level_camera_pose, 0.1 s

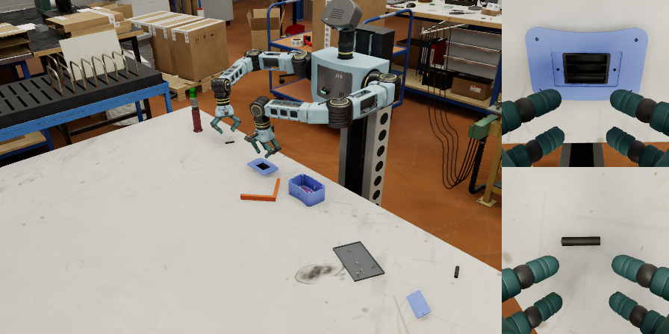R -164 886 1824, 5 98 -20, -98 1 -22, 39, tips 19 -28 112, 19 28 112, -19 28 112, -19 -28 112. L 12 869 1560, 6 100 5, -59 0 81, 36, tips 19 26 110, 19 -26 110, -19 -25 110, -19 26 110. Base. Camera 929, -3 51 86, 100 6 0
R459722706505598480402501478039t500500500i500500500m500500500r500500500 L503717640506600505441500581036t500500500i500500500m500500500r500500500 B500500500

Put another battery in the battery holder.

R461728704502600491403500478040 Lt500501501i500499501m500501500
